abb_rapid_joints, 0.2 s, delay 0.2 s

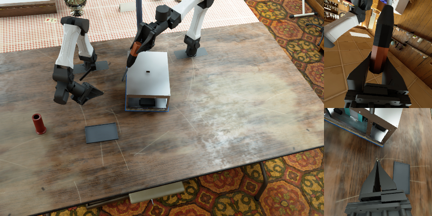R joints -26 17 107 69 45 36, 352 -285 868, 16 71 -69, 88 21 42, 2. L joints 60 -7 113 -16 94 8, 309 -115 1073, 57 -82 0, 82 56 -14, 34. Camera 1401 -410 2071, -58 25 -78, 29 95 9
T_ROB_R: MoveAbsJ [-25.5,16.7,107.2,69.4,44.8,36.0], vmax, fine, tool0;
T_ROB_R: g_MoveTo 2.0;
T_ROB_L: MoveAbsJ [59.8,-7.1,113.3,-16.4,94.3,7.9], vmax, fine, tool0;
T_ROB_L: g_MoveTo 33.8;

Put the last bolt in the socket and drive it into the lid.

T_ROB_R: MoveAbsJ [-27.6,15.5,117.8,66.2,41.8,44.8], vmax, fine, tool0;
T_ROB_R: g_MoveTo 0.4;
T_ROB_L: MoveAbsJ [66.4,1.7,117.2,-33.2,98.8,6.9], vmax, fine, tool0;
T_ROB_L: g_MoveTo 22.7;
